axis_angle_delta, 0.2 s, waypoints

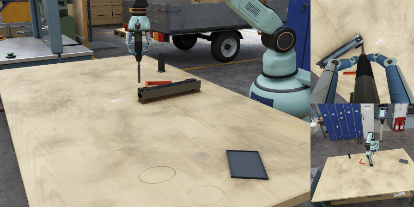R 593 -155 211, 3 3 -100, 52 -85 -1, 23, tips 0 -17 145, 21 9 146, -16 10 145. Base. Camera 1170 1116 489, -43 -84 -34, -89 46 -1

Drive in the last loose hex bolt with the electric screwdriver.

position: 0.1 0.0 -0.3; rotation: -0.18 0.08 0.98 11.2; gripper: 0.8; thumb: 0.0 2.7 -1.7; index: -3.6 -2.0 -2.8; middle: 3.2 -1.8 -2.5
